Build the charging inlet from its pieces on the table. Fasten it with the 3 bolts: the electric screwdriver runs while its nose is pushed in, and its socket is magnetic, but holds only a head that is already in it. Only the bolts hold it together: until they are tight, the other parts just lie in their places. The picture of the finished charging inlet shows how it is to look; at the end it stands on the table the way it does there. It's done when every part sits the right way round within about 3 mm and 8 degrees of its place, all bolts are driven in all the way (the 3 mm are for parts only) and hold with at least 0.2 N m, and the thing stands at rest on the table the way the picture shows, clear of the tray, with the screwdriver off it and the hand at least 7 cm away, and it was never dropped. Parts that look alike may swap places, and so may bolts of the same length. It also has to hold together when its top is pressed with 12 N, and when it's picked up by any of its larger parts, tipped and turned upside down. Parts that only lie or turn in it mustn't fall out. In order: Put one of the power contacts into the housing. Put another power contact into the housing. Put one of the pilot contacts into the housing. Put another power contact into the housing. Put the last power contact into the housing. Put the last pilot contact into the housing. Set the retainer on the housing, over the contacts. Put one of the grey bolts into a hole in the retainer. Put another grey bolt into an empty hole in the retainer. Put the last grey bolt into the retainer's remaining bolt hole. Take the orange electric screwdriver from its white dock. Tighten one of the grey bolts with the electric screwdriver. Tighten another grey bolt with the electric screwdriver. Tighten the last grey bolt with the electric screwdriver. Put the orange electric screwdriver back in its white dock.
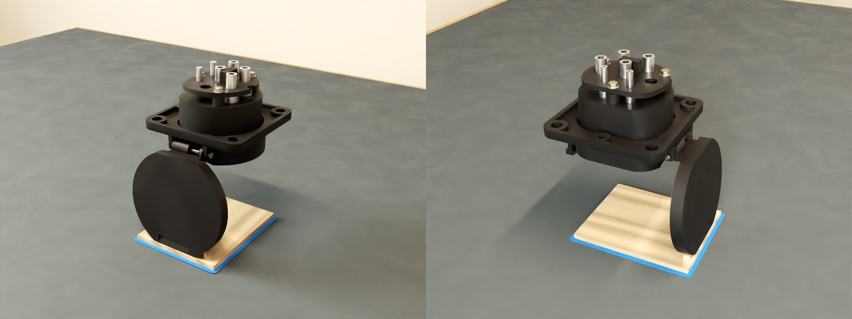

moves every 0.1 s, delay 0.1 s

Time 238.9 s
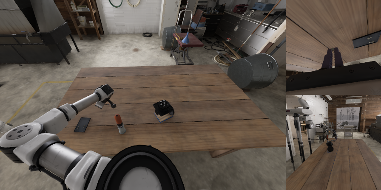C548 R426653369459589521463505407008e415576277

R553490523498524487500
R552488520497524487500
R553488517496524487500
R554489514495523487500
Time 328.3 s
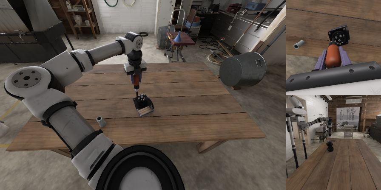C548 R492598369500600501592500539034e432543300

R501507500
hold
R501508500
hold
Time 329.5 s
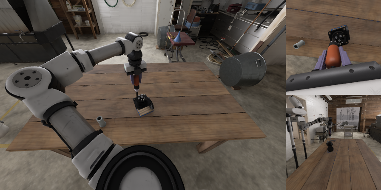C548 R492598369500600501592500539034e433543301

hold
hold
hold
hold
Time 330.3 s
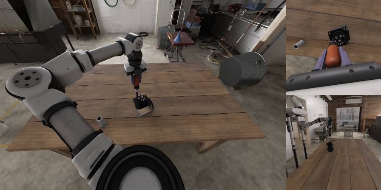C548 R492599369500600500592500539034e433543301

hold
hold
hold
hold
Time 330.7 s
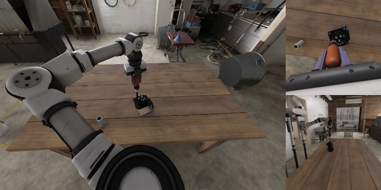C548 R492599369500600500592500539034e433543301

hold
hold
hold
hold
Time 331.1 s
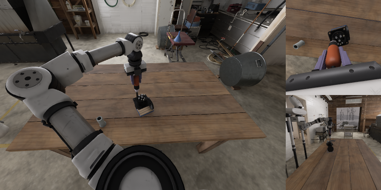C548 R492599369500600500592500540034e433543301

hold
R500504500
R500499500
R501494501
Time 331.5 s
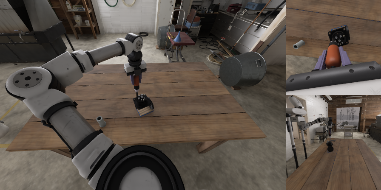C548 R492599369500600500592500539034e432543300

R501489501
R502483500
R506477497
R511479493
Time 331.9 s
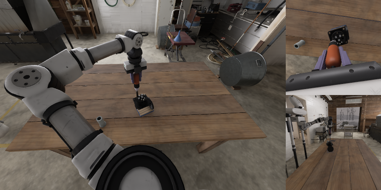C548 R492594369501600500592499539034e433541300

R519486489
R523493487e505497505
R521496488e503504507
R515497491e502508507
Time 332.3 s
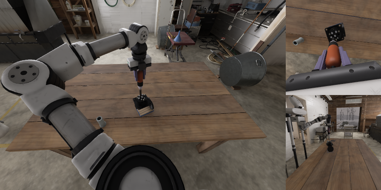C548 R500589364501600500592499539034e435539302

R507499495
hold
R500499500
hold
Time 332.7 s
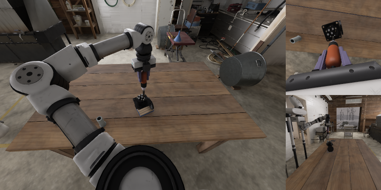C548 R503589362501600500592499539034e435541303

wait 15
R500503500
R500511500
R500516500500501501500
R500515501
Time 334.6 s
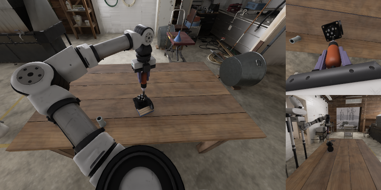C548 R503592363501600500592499539034e435542303

R500510500500500500500
R500505500
R499502500
R499502500
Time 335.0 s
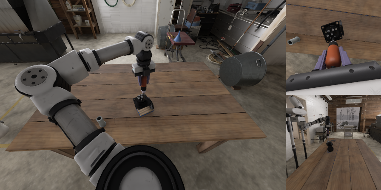C548 R503596363500600500592500539034e435544303

R499503500
R499504500
R500505500
R500506500
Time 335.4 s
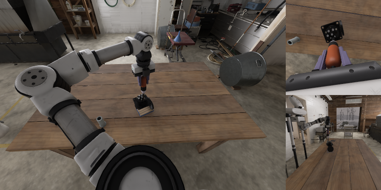C548 R503596363501600500592499539034e434544303

R500506500
R499506500
R500507501
hold
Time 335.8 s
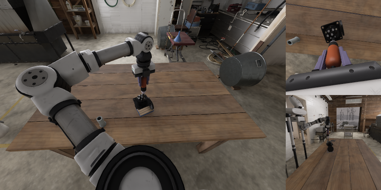C548 R503597363500600500592499539034e434545304

R500508501
hold
R500505500
R500506500
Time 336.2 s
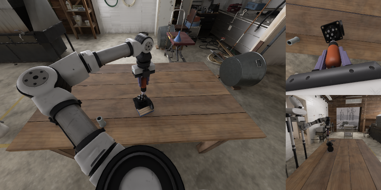C548 R503598363500600500592500539034e434545304

hold
R500506500
hold
R500507500
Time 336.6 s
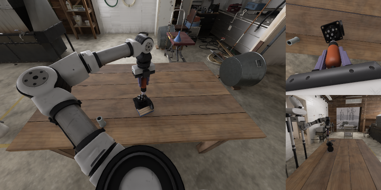C548 R503598363500600500592500539034e434545304

hold
hold
R500507500
hold
